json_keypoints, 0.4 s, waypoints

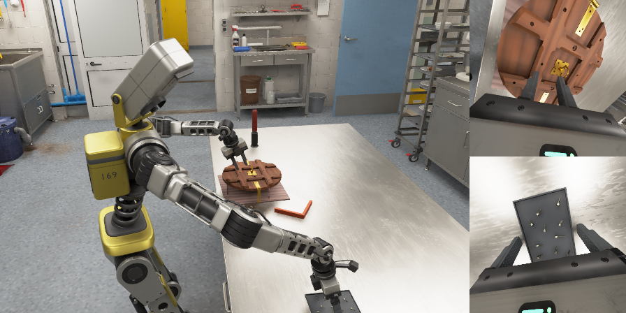R 505 -472 16, 25 -7 -97, -27 -96 0, 110. L 526 299 134, 35 0 -94, 94 0 35, 35. Base. Camera -93 -1189 926, 33 84 -42, 93 -37 -1
{"right": {"points": [475.1, -463.2, 131.4, 522.4, -408.9, 15.5, 487.9, -534.2, 15.6]}, "left": {"points": [484.1, 298.7, 246.5, 551.8, 298.8, 143.7, 500.0, 298.9, 124.4]}, "base": [0.0, 0.0, 0.000]}

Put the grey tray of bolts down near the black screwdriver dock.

{"right": {"points": [475.7, -464.1, 131.7, 521.5, -412.6, 15.8, 488.8, -531.1, 15.4]}, "left": {"points": [484.4, 297.9, 246.1, 552.1, 298.0, 143.3, 500.4, 298.1, 124.0]}}
